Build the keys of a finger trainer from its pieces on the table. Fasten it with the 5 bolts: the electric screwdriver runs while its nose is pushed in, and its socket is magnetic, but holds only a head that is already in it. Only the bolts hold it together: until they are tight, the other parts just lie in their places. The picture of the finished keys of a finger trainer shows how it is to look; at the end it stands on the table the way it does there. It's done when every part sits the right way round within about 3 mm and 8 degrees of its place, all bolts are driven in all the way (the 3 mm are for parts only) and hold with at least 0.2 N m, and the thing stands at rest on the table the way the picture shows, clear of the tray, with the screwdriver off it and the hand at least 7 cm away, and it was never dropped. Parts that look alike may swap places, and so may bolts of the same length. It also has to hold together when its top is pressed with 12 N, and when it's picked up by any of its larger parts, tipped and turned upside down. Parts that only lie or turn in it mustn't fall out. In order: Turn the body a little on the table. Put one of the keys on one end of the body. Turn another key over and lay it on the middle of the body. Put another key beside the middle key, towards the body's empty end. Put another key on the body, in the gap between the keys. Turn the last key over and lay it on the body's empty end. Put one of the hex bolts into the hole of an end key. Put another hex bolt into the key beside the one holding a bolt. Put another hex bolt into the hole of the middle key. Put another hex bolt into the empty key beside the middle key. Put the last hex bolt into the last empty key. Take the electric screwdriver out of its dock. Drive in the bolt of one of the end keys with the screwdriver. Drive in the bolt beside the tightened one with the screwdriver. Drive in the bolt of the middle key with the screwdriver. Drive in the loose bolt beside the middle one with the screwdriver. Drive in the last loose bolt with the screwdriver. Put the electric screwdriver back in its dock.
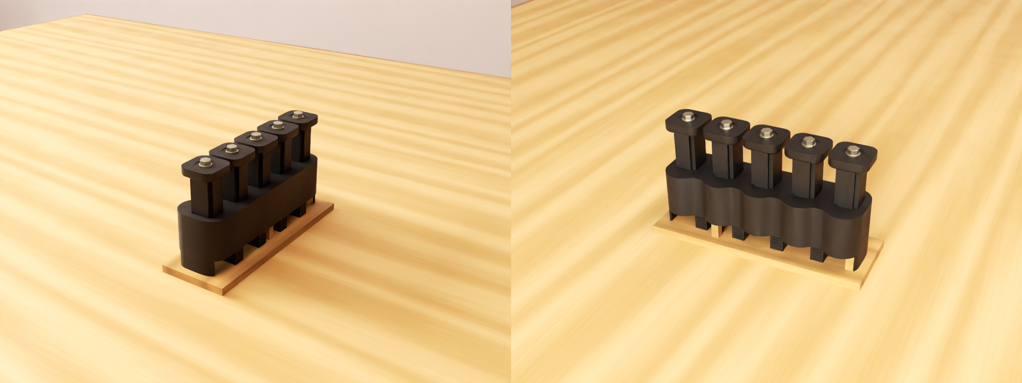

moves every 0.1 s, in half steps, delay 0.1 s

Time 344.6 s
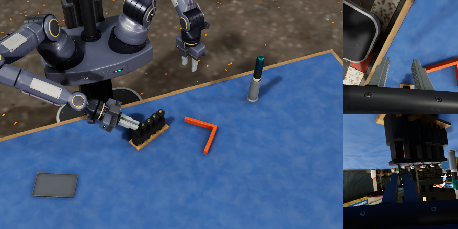C551 R473844511589543488516496599008e351784527 L522830573499600500569501428038e487726626

R502502502
R500502502498500498500
R500502500498500496500
R498502500499500492500
R498498502499500490500
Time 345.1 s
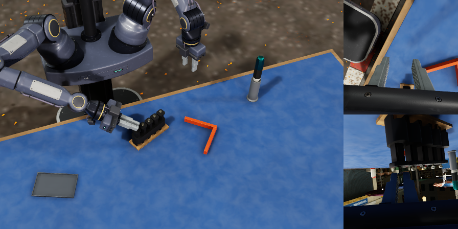C551 R474845511590542487516497599008e350787526 L522830573499600500569501428038e487726626

R498500504499500486500
R498500504499500482500
R496500504496500480500
R496500502496500480500
R496500502499500482500
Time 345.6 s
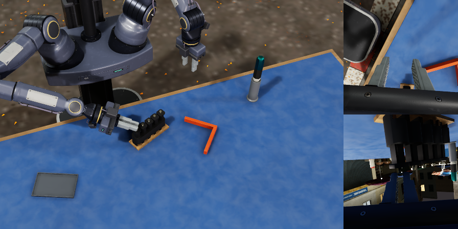C551 R473845511595528486515497599008e341810527 L522830573499600500569501428038e487726626

R496500502499500484500
R498500502497500488500
R498502502
R498502502500500498500
R498502502
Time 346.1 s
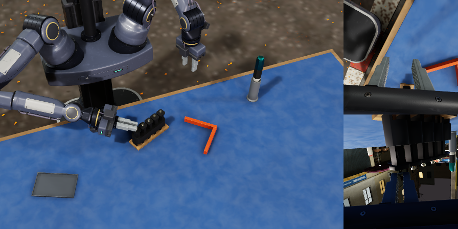C551 R473846511597518486515496599008e339820529 L522830573499600500569501428038e487726626

R500502502
hold
hold
hold
hold
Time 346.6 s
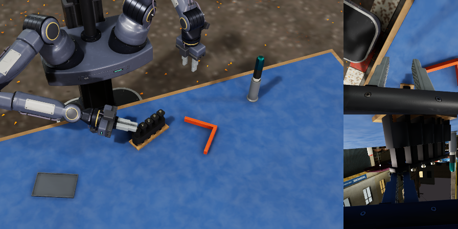C551 R473846511597518486515496599008e338821529 L522830573499600500569501428038e487726626

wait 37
R500498502500500500515
R500498502500500500509
hold
hold
hold
hold
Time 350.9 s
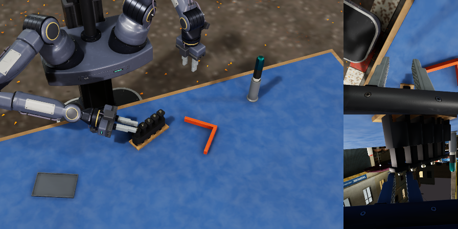C551 R473846511597518486515496599017e338821529 L522830573499600500569501428038e487726626

L502496502500502500500
R498498502 L510492501500506500500
R496496502 L524482500500516500524
R496496500 L540472499500526500500
R496494500 L554462498500538500500
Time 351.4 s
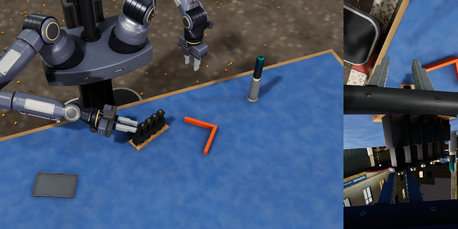C551 R472846511597518486515496599017e338820530 L526827572499600501561501421046e489726627

R494494502 L566456495500546500500
R492492503 L572452496500552500500
R492492503 L576452496500554500500
R494490502 L578454496500554500500
R494492502 L578458496500554498500
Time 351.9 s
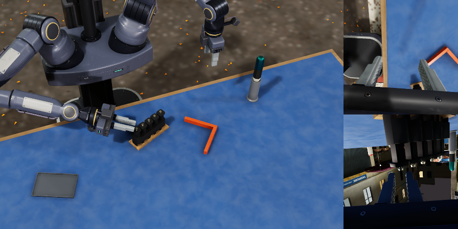C551 R471845511597518486515496599017e337819530 L543816571499600501525502403062e493728625

R494492500498498500500 L580462498500554498500
R492494501492496503500 L582464497500554500500
R492494501484494505500 L584470495500554500500
R492496503473490510500 L584476495500554500500
R492496503461486513500 L586480495500552500500
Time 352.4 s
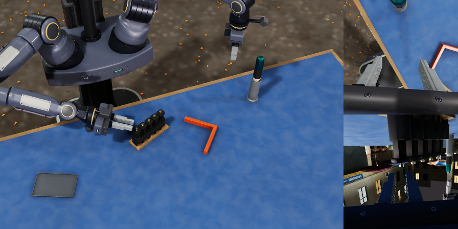C551 R469843511597520487512504599017e336814530 L564807569499600502477502403062e501732615

R492496501453480516500 L588486495500546498500
R492498499447476518500 L584492495498536498500
R494498498447474518500 L566500497498524500500
R492498499447474516500 L546506498500514500500
R492500497447472514500 L526510498
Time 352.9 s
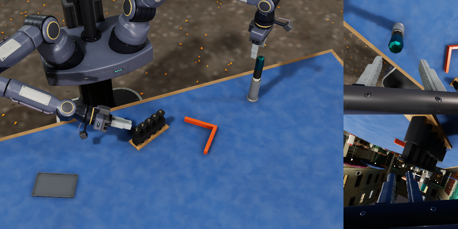C551 R467843510595531496487551585017e340794529 L585806568499600502446501416062e517745604

R492502497447470512500 L508510497
R494502496447468512500
R494502496449468512500
R496502494449466510500
R496504496450464508540
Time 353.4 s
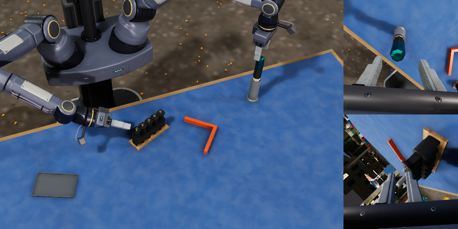C551 R465844509591542506461580546017e344786529 L586807567499600502446502416062e518746604

R496504496450464508540
R496504496452464506540
R496506496452460504540e511510491
R498506496454460502539
R498506494452458502500
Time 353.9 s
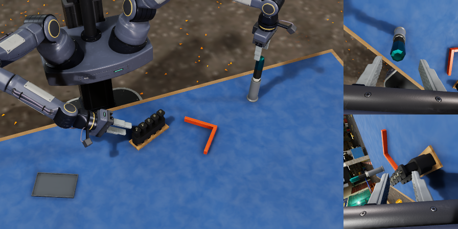C551 R465846507585550516450587493052e347786528 L586807567499600502446502416062e518746604

R498506496454458500500
R496504496456458500500
R496504498458458497500
R498504498457456495500
R498506496459454493500
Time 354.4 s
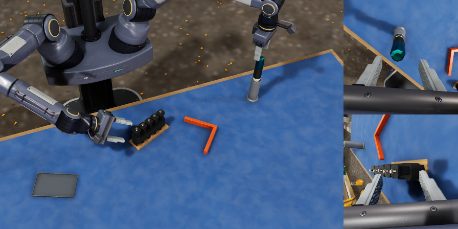C551 R464847506578557526464574443062e350791525 L586807567499600502446502416062e518746604

R498506496459454493500
R498506496461454491500e517532489
R498504498461452489500 Le500504496
R498506498463452489500
R498506500465452487500
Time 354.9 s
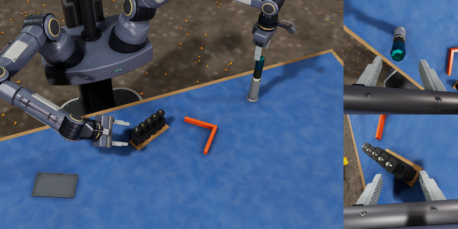C551 R464849505570562536497552415062e354797523 L586807567499600502446502416062e518745603

R498504500465452485500
R498506498464452483500
R500506498466452483500
R500506500470450482500
R500506502472452482500
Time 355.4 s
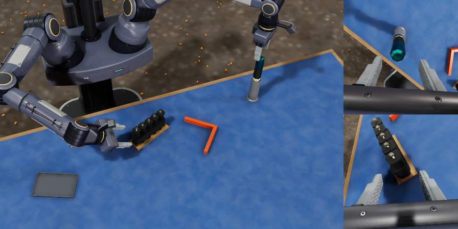C551 R464851504560565547547519414062e362805520 L586807567499600502446502416062e518746603

R500506502476460482500
R502508502481468484500 L498498502
R502506502487480489500
R502506504494488495500
R502504504
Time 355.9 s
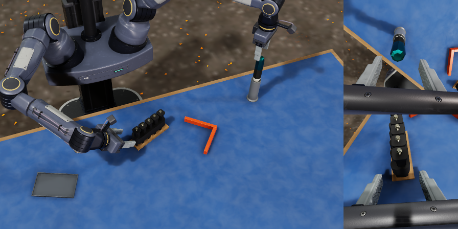C551 R465852504556565552568501426062e367808520 L586807567499600502446502416062e518746603

R504504504
R502504504
R502504504
hold
hold
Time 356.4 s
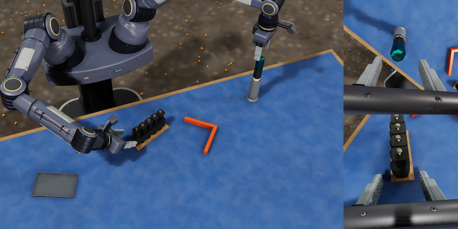C551 R466854505555565552568501427062e368809519 L586807567499600502446502416062e518746603

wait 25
R502502506 L498504502500502500500
R507508511 L500510504500508500500
R516518521 L500520506500516500500
R522526526e510522499 L502530506500524500500
R527530530498500500500 L502536504498530498500e504506500
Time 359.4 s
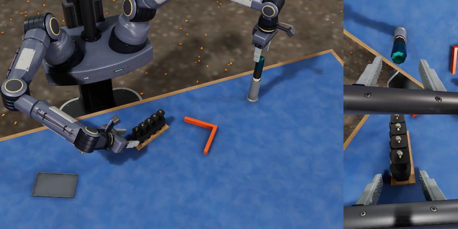C551 R468856508555565552568501427062e368810519 L587810568499600502440501420062e518746603

R526530528 L500536504498530500500
R524524526 L498534504500526500500
R518526521e514526501 L498542504500518500500
R513514513 L498538500500510498500
R507510511 L498538502
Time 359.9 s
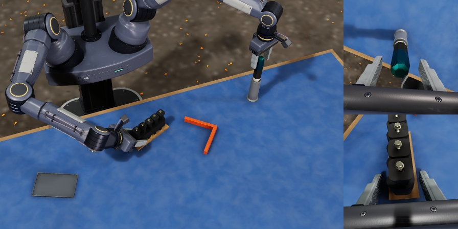C551 R475864514555565552569500427062e372815519 L587822568500600502423501436062e520747603

R502506506 L498534502
L498526502
L498518502
R498498502 L498512500
hold
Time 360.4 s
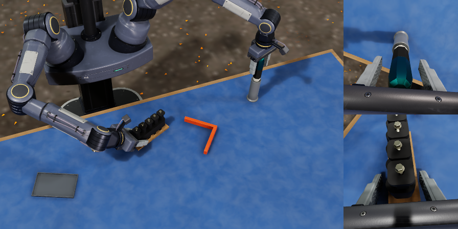C551 R475865515555566552568500427062e372815519 L587829569500600502423501436062e520748602

hold
R498498500500500500460 L498498502500500500460
R498498500500500500460 L498498502500500500460
R498498502500500500460 L498498502500500500460
hold
R498498500500500498460
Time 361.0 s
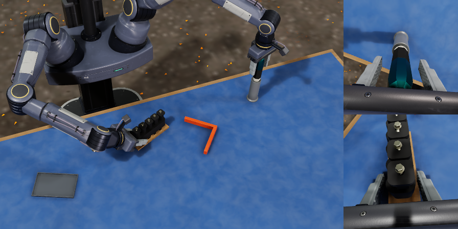C551 R475865515555566552568500427046e372815519 L587829568500600502423501436062e521748602

R498498500500500498490 L498498500500500500460
R498498500500500500490 L498498500500500500467
R500500500500500500490
hold
hold
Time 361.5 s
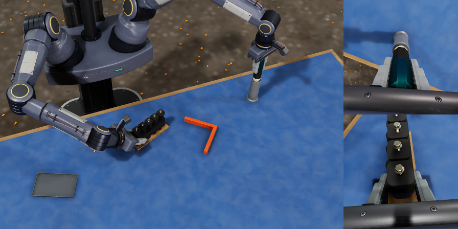C551 R475865515555566552568500427041e372815519 L587829568500600502423501436030e521748602

hold
hold
hold
hold
hold
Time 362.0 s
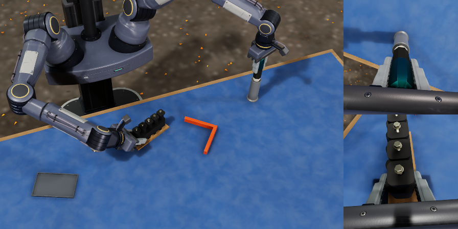C551 R475865515555566552569500427041e372815519 L587829568500600503423501436030e521748602

hold
hold
hold
R498498502
hold
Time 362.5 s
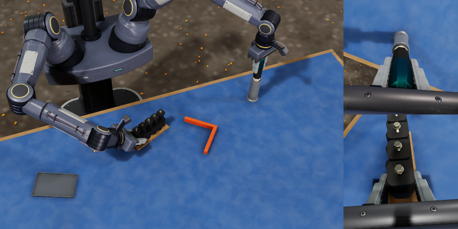C551 R475865515555566552568500427041e372815519 L587829568500600503423502436030e521748602

hold
hold
hold
hold
hold
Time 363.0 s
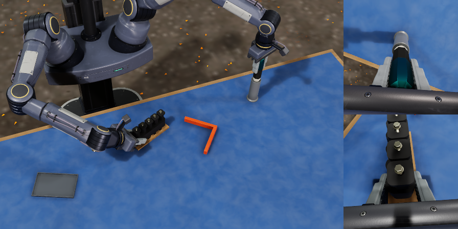C551 R475865515555566552568500427041e372815519 L587829568500600503423502436030e521748602

hold
hold
hold
hold
hold
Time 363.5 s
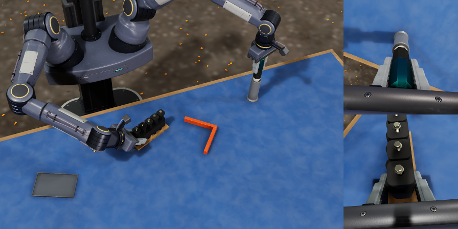C551 R475865515555566552568500427041e372815519 L587829568500600503423502436030e521748602

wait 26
L498490500
L498476500
L498450502
L498428504
L498408502e491496509
L498398500
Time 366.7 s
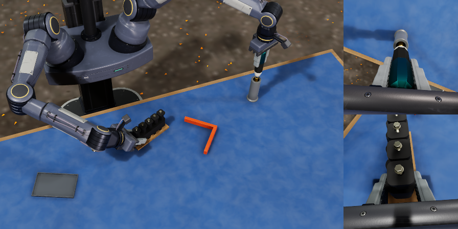C551 R475865515555566552568500427041e372815519 L587819568500600502423501436030e520746603

L492392497
L481398493
L451428484
L420464472
L399490464
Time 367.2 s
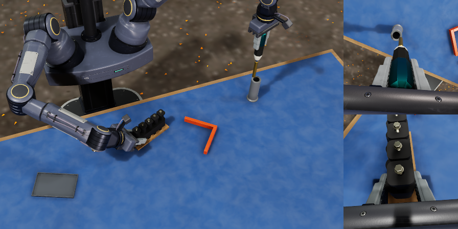C551 R475865515555566552568500427041e372816519 L579796565500600502423502436030e513741607

L397498464
L395500464
L397500464498498500500
L399500464
L401500464500498502500
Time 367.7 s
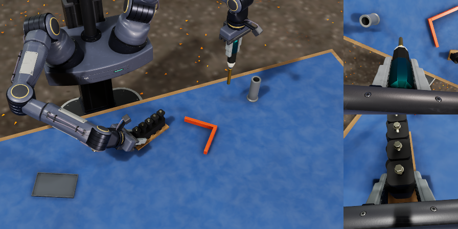C551 R475865515555566552568500427041e372816519 L553797555501600502424502435030e500732614

L399500464500498502500
L395500464e464488503
L395498464500498500500
L399498466
L401500464500498500500
